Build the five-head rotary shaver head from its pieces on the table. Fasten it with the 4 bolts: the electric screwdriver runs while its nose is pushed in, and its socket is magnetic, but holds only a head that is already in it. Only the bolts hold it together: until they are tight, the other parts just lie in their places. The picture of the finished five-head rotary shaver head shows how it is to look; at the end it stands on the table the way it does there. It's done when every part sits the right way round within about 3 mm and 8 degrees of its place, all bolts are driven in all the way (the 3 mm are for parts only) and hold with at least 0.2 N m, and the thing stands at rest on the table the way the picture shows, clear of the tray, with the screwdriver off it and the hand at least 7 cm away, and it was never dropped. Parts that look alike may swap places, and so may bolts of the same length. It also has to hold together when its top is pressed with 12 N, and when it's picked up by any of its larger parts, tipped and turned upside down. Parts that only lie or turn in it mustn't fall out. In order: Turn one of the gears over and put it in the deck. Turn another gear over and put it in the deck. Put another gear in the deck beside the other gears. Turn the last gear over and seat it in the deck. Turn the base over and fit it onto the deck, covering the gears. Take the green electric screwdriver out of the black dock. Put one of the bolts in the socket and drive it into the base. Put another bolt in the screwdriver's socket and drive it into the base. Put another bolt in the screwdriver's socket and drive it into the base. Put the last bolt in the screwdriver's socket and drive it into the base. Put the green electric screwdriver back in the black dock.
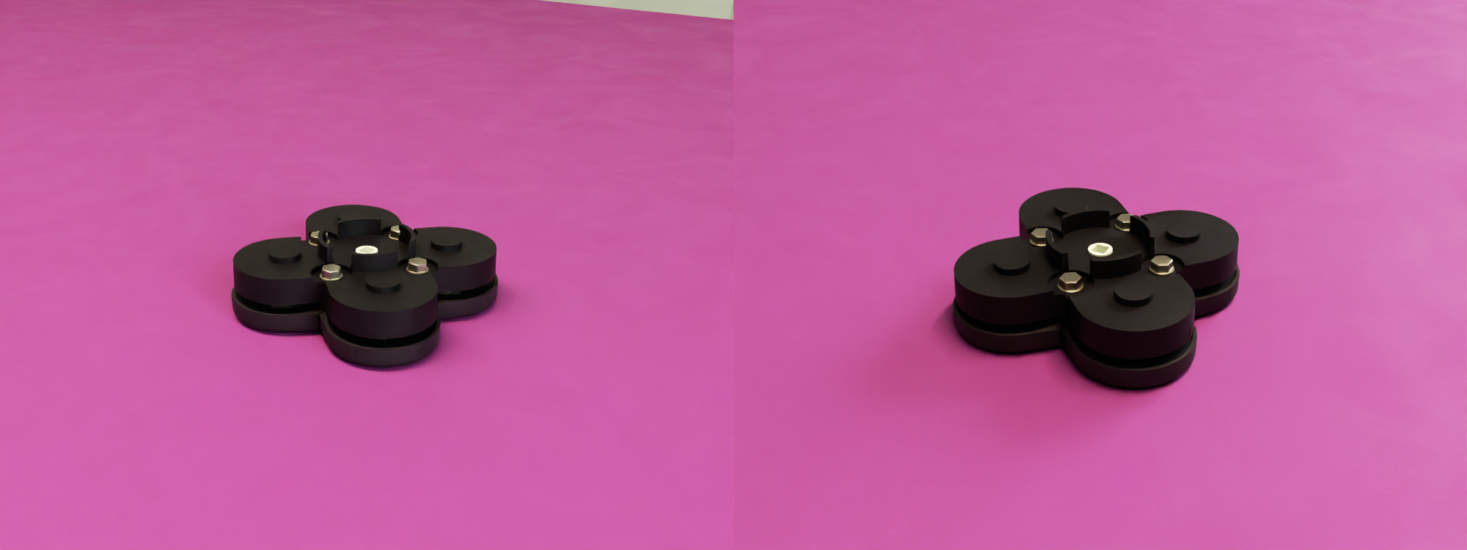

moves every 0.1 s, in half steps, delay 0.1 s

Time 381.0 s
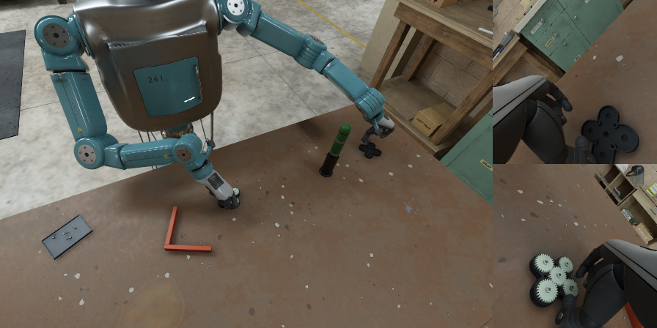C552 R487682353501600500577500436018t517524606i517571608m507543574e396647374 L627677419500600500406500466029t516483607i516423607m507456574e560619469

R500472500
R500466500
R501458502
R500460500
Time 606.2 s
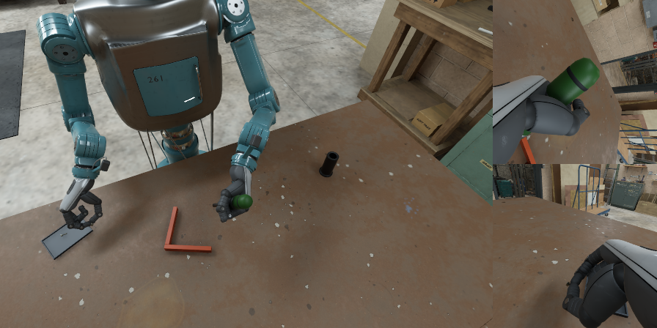C552 R400672327539580454428496431000t518540606i519553607m507545563e358659423 L485631315424491436457433561000t535436603i520462567m505462566e520643429

R576486510482470481500 L493480456501492533500e488480469
R576486508485472482500 L495480455501492533500
R575486506485472482500 L490486461499494530500
R575488506483472483500 L480496475498496526500
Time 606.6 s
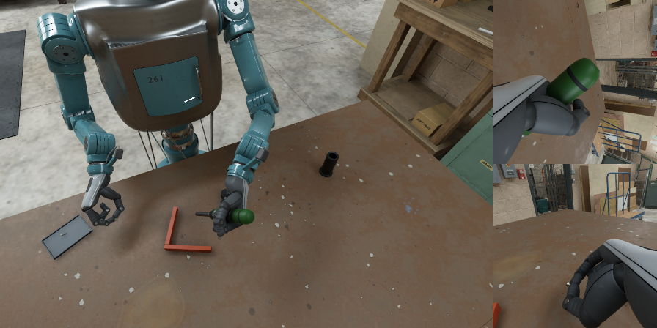C552 R417668329558568455444494418000t518540606i519553607m507545563e357659424 L484626305432473432472424559000t535436603i520462567m505462566e517639422

R576490508483472483500e500500490 L467510494497500520500
R579490508483472483500 L450528513494504512500
R574490504484474484500 L453532521493504505500
R568494499488480486500 L473518514
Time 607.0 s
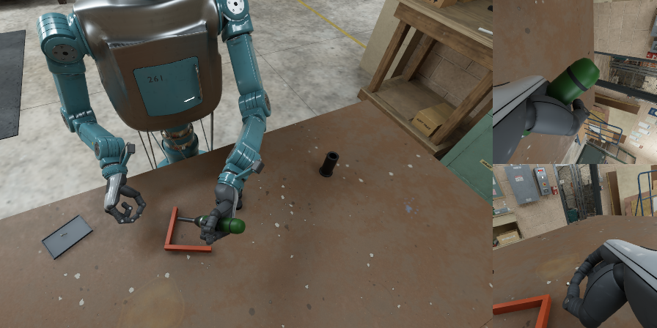C552 R435665331575554462461489409000t518540606i519553607m507545563e358659422 L477628303437460434484423562000t535436603i520462567m505462566e511641421

R562498491491486491500
R558500486
R544502486e536508477 Lm501490492
hold
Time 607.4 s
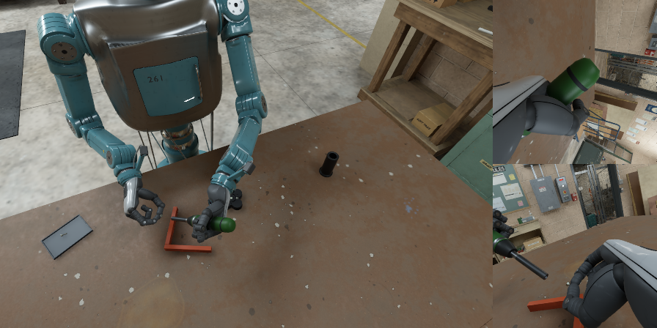C552 R449664329582547467470485406000t518540606i519553607m507545563e365661418 L474630305437459435485424563000t535436603i520462567m505462566e509643423

R503500498
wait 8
Lm500490492
hold
hold
hold
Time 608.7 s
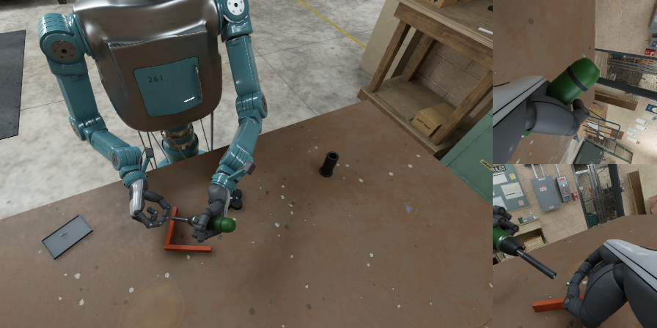C552 R451665328582547467470486406000t518540606i519553607m507545563e367662416 L474630305436459435485424563000t535436603i520462567m505462566e509643423

hold
Li502492491
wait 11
Li501492491
hold
hold
hold
hold
hold
hold
hold
hold
hold
hold
Lm501490493
hold
hold
hold
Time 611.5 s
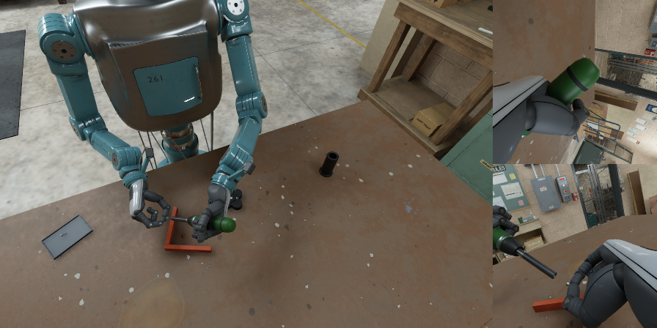C552 R451665328582547467470486406000t518540606i519553607m507545563e367662416 L474630305436459435485424563000t535436603i520462568m505462566e509643423

hold
hold
Lm500491492
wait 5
R506496501500502500500
R514490500498506504500
R518488497
R514490495500504503500
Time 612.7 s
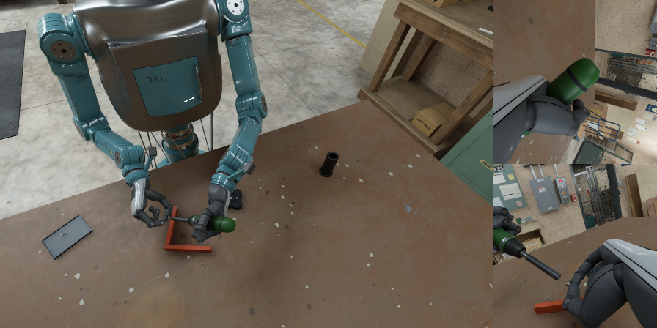C552 R453663328580548464468484407000t518540606i519553607m507545563e370662417 L474630305436459435485424563000t535436603i520462568m505462566e509643423

R508492497 Lm500491492
hold
hold
hold
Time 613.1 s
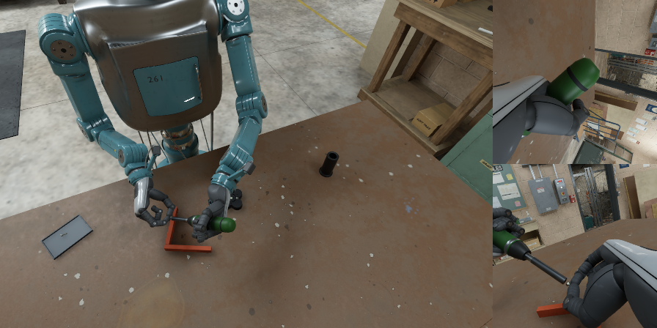C552 R455662328579548463467484407000t518540606i519553607m507545563e373663416 L474630305436459435485424563000t535436603i520462568m505462566e509643423

hold
Re518504519
hold
hold
hold
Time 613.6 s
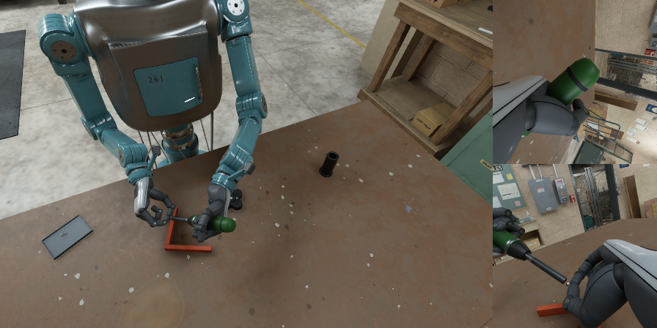C552 R455662328579548463467484407000t518540606i519553607m507545563e375663418 L474630305437459435485424563000t535436603i520462568m505462566e509644423

hold
Lm501491492
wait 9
Lm500491491
hold
hold
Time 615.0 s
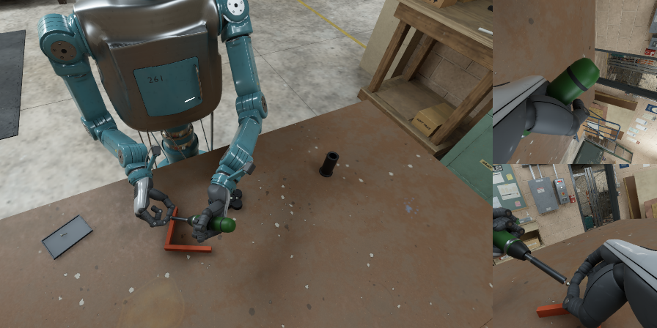C552 R455662328579548463467484407000t518540606i519553607m507545563e375663418 L474630305436459435485424563000t535436603i520462567m506462566e509644423

hold
Lm501490492
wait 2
R500498500
R502496499500498500500
R503496498e491498487
R503498498e488498484
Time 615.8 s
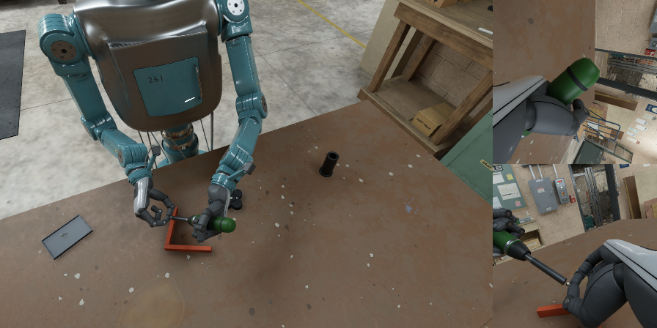C552 R455662327580548464467484407000t518540606i519553607m507545563e375663418 L474630305436459435485424563000t535436603i520462567m506462566e509644423

R503498498e490498485 Lm500490492
Re490498485
R502500499
R502502496e491498487
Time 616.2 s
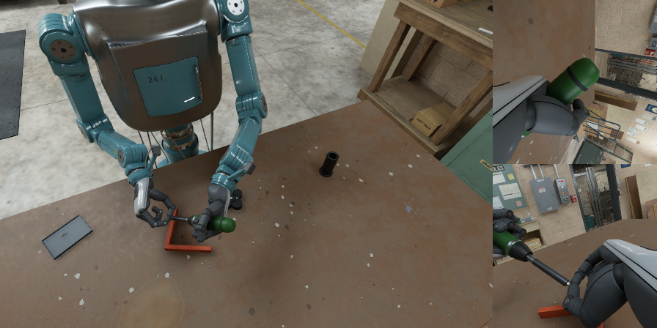C552 R455661327580548464467484407000t518540606i519553607m507545563e373663415 L474630305436459435485424563000t535436603i520462567m505462566e509643423

Re487498482
R500500497e488498484
R500500497504504502500e492498481
R500498500511510509500e510498476
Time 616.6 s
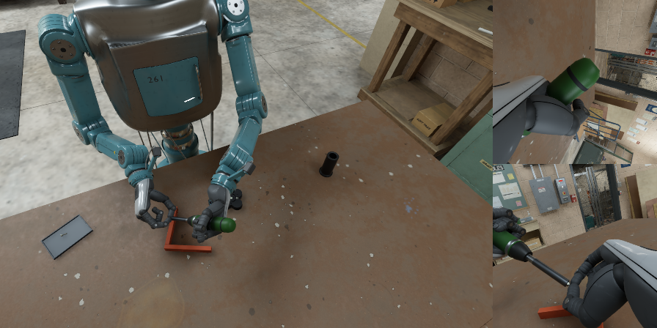C552 R456662326580548464467484407000t518540606i519553607m507545563e371662412 L474630305436459435485424563000t535436603i520462567m505462566e509643423

R501496504522518517500e522498465
R503496505525520519500e529494450
R502496503523518518500e529492450
R500496503515512511500
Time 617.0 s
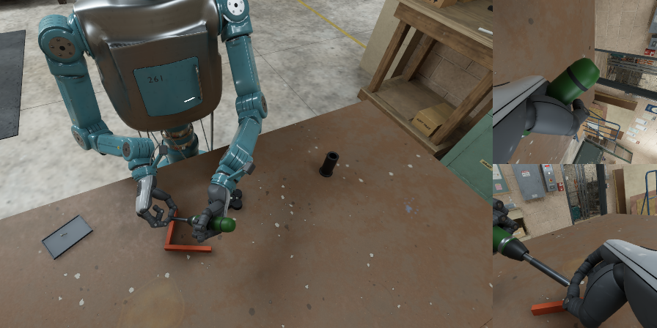C552 R456662327572558463460491409000t518540606i519552607m507545563e374662404 L474630305437459435485424563000t535436603i520462567m505462566e509643423

R500498503509506506500
R497500502
R497502502
R495504503
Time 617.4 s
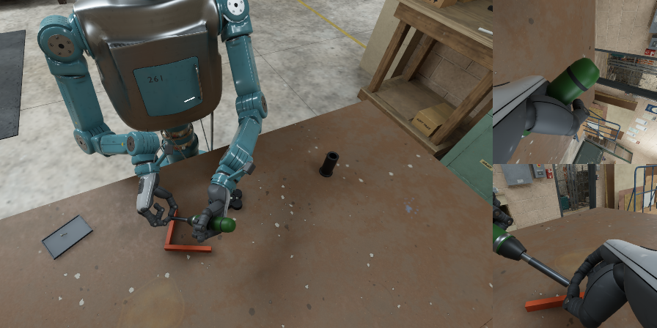C552 R455661327565567464453497412000t518540606i519552607m507545563e378661401 L474630305437459435485424563000t535436603i520462567m505462566e509643423

hold
R497502502
hold
Lm501490492
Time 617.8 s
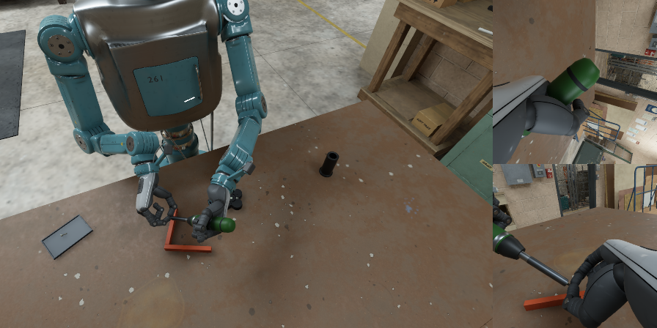C552 R455662328565567464453497412000t518540606i519553607m507545563e377661401 L474630305437458435485424563000t535436603i520462567m505462566e509644423

hold
hold
hold
hold
hold
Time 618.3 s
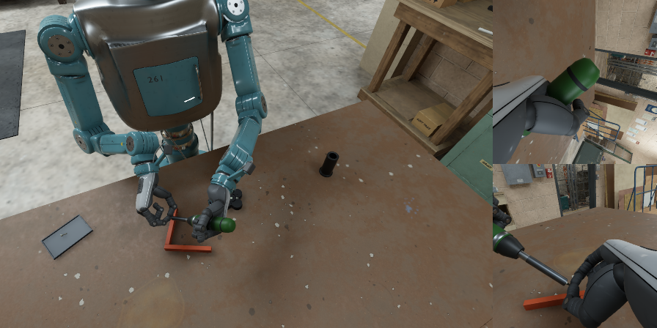C552 R455662328565567464453497412000t518540606i519553607m507545563e377661401 L474630305437459435485424563000t535436603i520462567m506462566e509644423

hold
Lm500490492
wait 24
R500502500t500502499i500498499
Rt500499500i500501500
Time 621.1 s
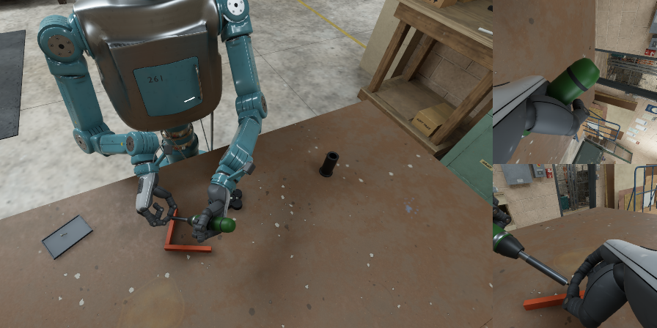C552 R455662328565567464453497412000t518540606i519553607m507545563e377661401 L474630305437459435485424563000t535436603i520462567m505462566e509643423

hold
Rt500498500i500502500
Rt500497500i500503500
Rt500496500i499505500m500500501
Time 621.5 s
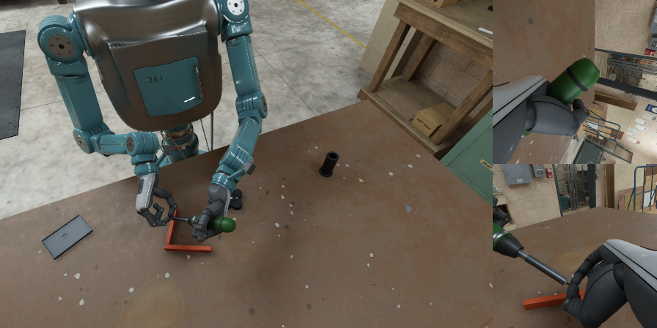C552 R455662328565567464453497412000t518538606i519554607m507545563e377661401 L474630305437459435485424563000t535436603i520462567m505462566e509643423

Rt500496500i499506500m500499505
Rm500498507
Rt500498501m500498508
Rm499500506
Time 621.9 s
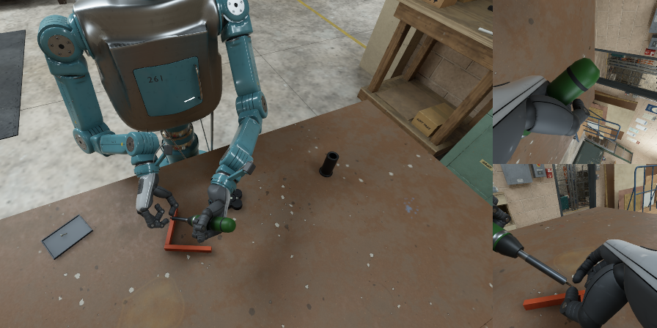C552 R455662328565567464453497412003t518534606i518560607m507543568e377661401 L474630305436459435485424563000t535436603i520462567m505462566e509643423

R492492506i500501500m499501504
R478480513t500499500m500500502 Lm501490493
R477478526500496500500m500500502e473500507
R488482538500492497500m500500501
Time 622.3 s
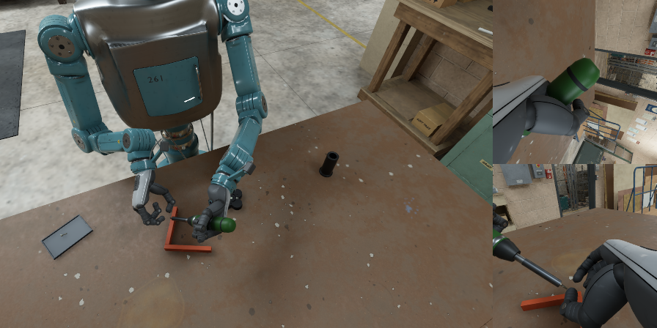C552 R452660329565567464454497411004t518533606i518562608m506543573e376661402 L474630305436459435485424563000t535436603i520462568m506462566e509643423

R508492550499484496500 L504498517496500491500
R529498563500474493500 L508496543491498477500
R541504572499470491500e473498517 L513498560488498469500m500491492
R545506574500470490500 L512498562486498466500
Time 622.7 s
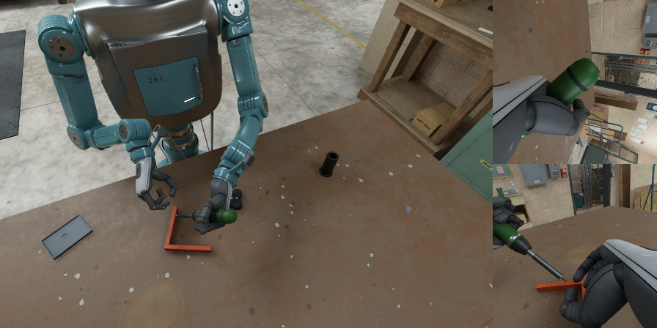C552 R455658342572564474467498406005t518533606i518562608m506543574e370661406 L475630311433463436476429566000t535436603i520462568m506462566e510646426

R545506574500470490500 L512498562486498466500
R545508571500468490500 L510496564486498466500
R543514561500472493500 L509494565486500466500e530514553
R539524546501480494500 L506496564486500466500
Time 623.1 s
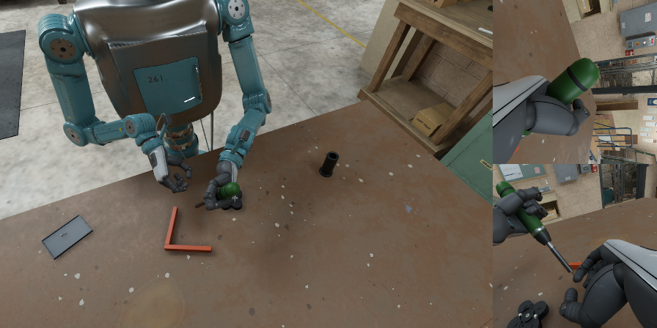C552 R465660358580559490488500401005t518533606i518562608m506543574e366661409 L477630325426473438459444572000t535436603i520462568m505462566e515652438

R538532530501488494500e505502507 L508496563486498466500
R535542515 L509496565486498466500
R532546504 L509498565486498466500m500491492
R533548501 L509498565486500466500
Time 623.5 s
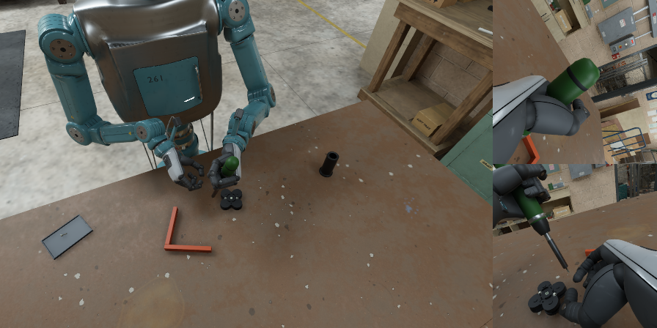C552 R474667363582557497496500400005t518533606i518562608m506543574e368662411 L479629338422486439447464577000t535436603i520462568m505462566e519655450

R523536498 L507498561486500466500
R510516498 L506500557486498466500e527494552
L504510541490498475500
R500500500 L502524523496500488500
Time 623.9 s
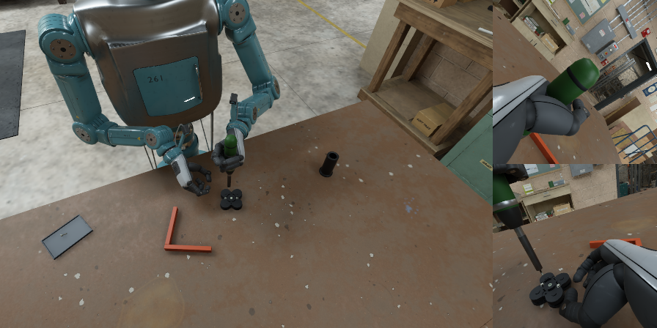C552 R478673363582557496496500400005t518533606i518562608m506543574e372662413 L481630351421498438439487578000t535436603i520462568m505462566e524655462

L500536507
L498538501m501491492
L500530500
L500512500
